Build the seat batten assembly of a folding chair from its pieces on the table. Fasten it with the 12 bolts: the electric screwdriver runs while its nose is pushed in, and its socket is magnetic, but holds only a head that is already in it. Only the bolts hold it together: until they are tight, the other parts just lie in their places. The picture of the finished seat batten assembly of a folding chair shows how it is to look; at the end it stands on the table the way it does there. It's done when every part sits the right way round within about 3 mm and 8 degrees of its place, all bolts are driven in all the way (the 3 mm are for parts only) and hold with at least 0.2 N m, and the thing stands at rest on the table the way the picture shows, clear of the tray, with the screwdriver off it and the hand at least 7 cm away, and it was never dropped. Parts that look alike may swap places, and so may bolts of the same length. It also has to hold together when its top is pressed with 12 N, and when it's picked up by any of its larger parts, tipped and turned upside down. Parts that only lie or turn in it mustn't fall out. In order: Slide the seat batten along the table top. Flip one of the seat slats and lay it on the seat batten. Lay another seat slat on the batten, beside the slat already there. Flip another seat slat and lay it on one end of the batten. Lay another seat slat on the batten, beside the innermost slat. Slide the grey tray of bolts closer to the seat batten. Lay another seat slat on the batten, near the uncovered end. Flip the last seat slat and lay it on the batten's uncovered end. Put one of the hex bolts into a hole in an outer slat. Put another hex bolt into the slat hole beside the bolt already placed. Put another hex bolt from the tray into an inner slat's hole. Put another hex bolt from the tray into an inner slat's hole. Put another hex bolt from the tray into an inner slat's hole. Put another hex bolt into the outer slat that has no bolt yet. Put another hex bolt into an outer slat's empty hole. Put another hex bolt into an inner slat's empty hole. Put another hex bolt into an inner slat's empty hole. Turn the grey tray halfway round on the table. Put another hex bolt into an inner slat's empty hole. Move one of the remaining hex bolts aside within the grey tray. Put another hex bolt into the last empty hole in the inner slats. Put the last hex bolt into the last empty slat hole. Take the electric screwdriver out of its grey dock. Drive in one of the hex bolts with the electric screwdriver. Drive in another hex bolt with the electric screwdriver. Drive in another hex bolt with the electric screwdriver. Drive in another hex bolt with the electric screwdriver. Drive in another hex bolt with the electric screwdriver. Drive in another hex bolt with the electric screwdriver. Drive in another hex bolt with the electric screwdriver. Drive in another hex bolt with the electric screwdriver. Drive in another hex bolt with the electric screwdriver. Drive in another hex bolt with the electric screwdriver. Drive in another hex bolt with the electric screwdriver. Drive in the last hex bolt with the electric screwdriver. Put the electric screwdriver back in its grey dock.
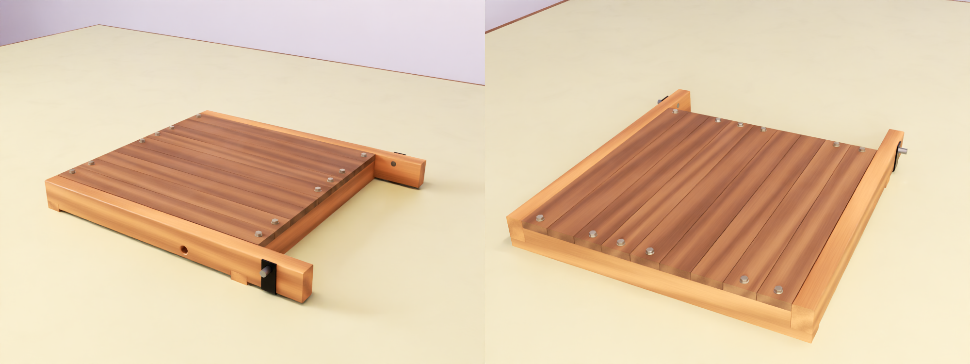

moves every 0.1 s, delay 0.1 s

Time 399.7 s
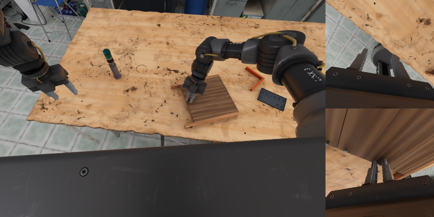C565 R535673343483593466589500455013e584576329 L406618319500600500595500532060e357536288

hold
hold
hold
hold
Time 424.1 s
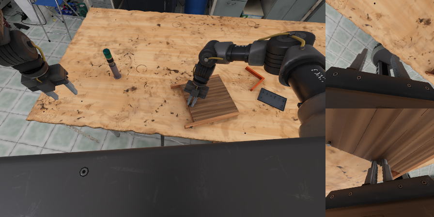C565 R537672336483593466589500455013e590575328 L406618319500600500595500532060e357536288

R514486502504500498500
R525485503507501497500
R536486505510501495500
R546488506512500494500
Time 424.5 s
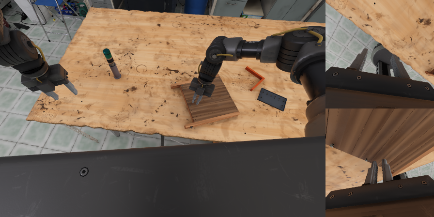C565 R547666337488596475589500454013e600570325 L406618319500600500595500532060e357536288

R551490508514500493500
R553494508514501492500e536484483
R553496509515501492500
R554498509515501492500
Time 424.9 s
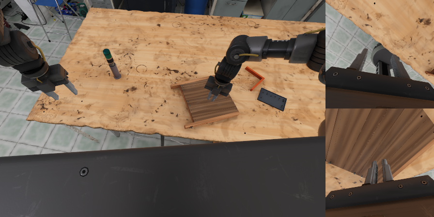C565 R566664341497600493589500454013e612565320 L406618319500600500595500532060e356536288

R553500510515501492500
R555500511515500491500
R555501511515500491500
R555502510515501492500
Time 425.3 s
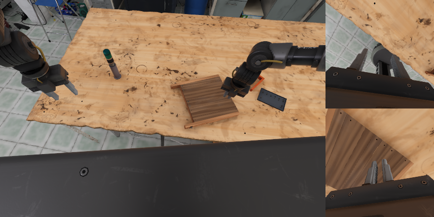C565 R588664345509599515588499453013e626563310 L406618319500600500595500532060e356536288

R555503509516501492500e529499469
R555505509516501492500
R555506511516500492500
R554507511515500492500
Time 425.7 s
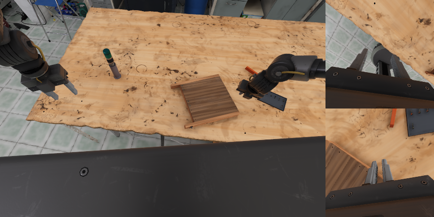C565 R614665349521590538588499452013e640563294 L406618319500600500595500532060e357535288

R552506510515501492505
R552506509515501492500e514505474
R552507508515500492508
R550508508515500493500
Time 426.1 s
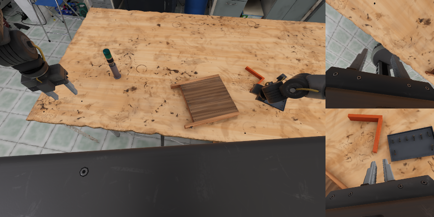C565 R636668353532577555587499450021e646565283 L406618319500600500595500532060e356536288

R546511507515500493506
R536511506512500494500e499519493
R527512505509500496500
R516509504506500498500
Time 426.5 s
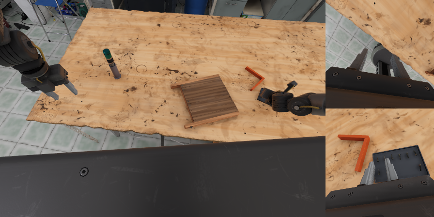C565 R651672355538565565586500450027e646570280 L406618319500600500595500532060e356536288

R507507502503499499500
R501504501
R500502500501500500504
hold
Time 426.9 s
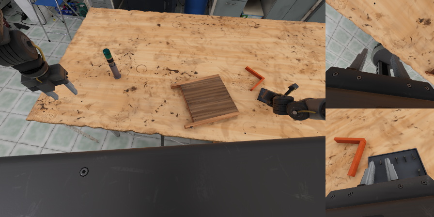C565 R655675356539562568587501450027e645574280 L406618319500600500595500532060e357536288

R500500500500500500500
R499500500500500500497
hold
hold
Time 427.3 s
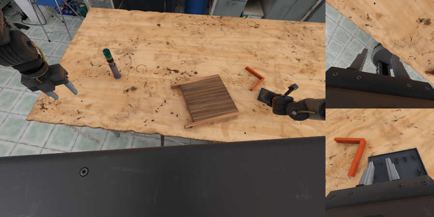C565 R654675356539562568587501450028e645574280 L406618319500600500595500532060e356536288

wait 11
R500500500500500500484
R501501501
R503502503
R504503505
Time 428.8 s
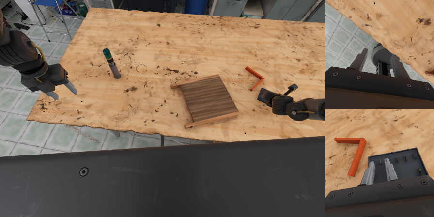C565 R655675356539562568587501450012e645575281 L406618319500600500595500532060e357536288

R504502505
R503502504
R504502504
R503503504
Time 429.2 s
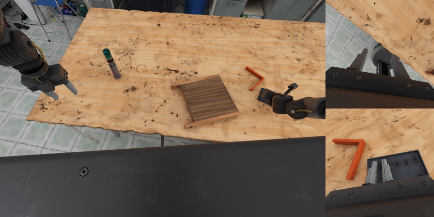C565 R657676358539562568587501450012e644576282 L406618319500600500595500532060e356536288

R503503503499499499500
R502504501
R501504500500500500500
R501505500
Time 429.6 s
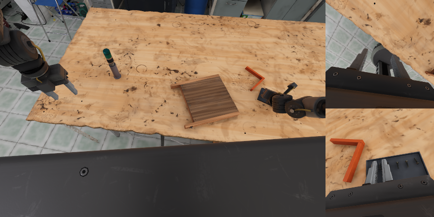C565 R657678359539562568587500451012e643577283 L406618319500600500595500532060e356536288

R500505501
R500505501
R500504501
R500500500
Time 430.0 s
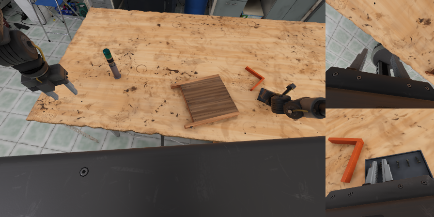C565 R658679360539562568587500450012e642578284 L406618319500600500595500532060e357536289

hold
hold
hold
hold
hold
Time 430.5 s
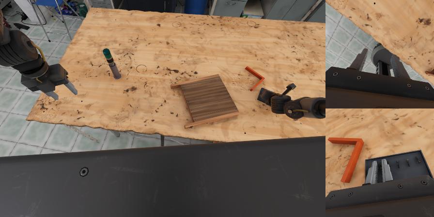C565 R658679359539562568587500450012e642578283 L406618319500600500595500532060e357536288

R500500500500500500488
hold
R500500500
hold
hold
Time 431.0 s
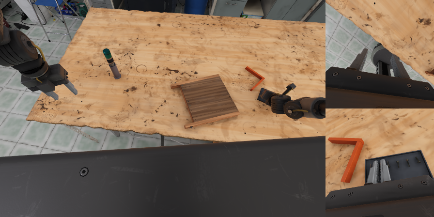C565 R657679359539562568587500450006e642578283 L406618319500600500595500532060e357536288

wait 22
R500498500
R499495500
R495490501499499500500
R487485502497498501500
R477482504494498502500
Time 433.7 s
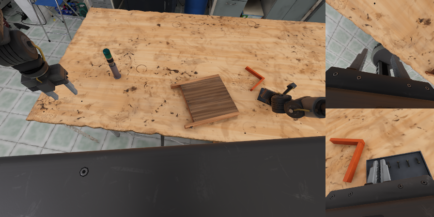C565 R657677359539562568587500451006e643576283 L406618319500600500595500532060e356536288

R465480505491497503500
R457481504489496504500
R450484504488495504500
R446486502487495504500e492487519
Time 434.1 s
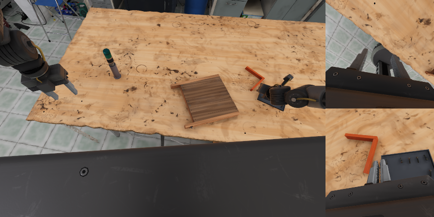C565 R641668361532572561590498456006e645568284 L406618319500600500595500532060e357536288

R443486500486495505500
R445487497487495504500
R446490493487495504500
R447492490487495504500e481494529
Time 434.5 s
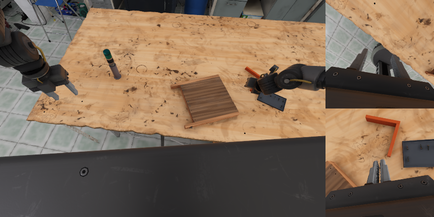C565 R621664361524583551593496463006e641566291 L406618319500600500595500532060e357536288

R447492488487495504500
R446494485487495504500
R445497483487495504500
R444500480487495504500e469499531
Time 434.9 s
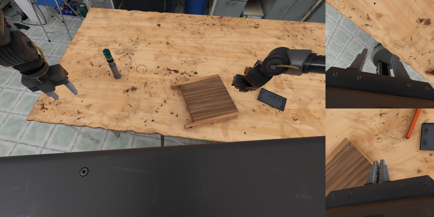C565 R599660357515592537595496470006e634563302 L406618319500600500595500532060e356536288

R445500477488496503500
R447501474488496503500
R448504473489496504500
R449506472489496504500
